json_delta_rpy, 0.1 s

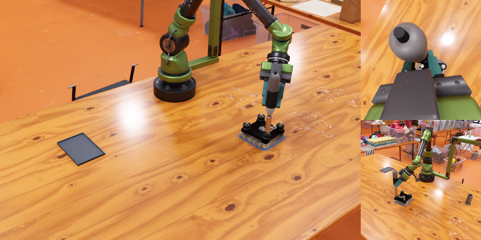R 464 37 162, 40 -50 -77, -78 -62 -1, 33. Camera 1199 -852 815, -68 50 -54, 59 81 1

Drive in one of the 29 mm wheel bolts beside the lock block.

{"arm": {"position": {"x": -0.1, "y": 0.2, "z": 2.8}, "grip": 0.00}}
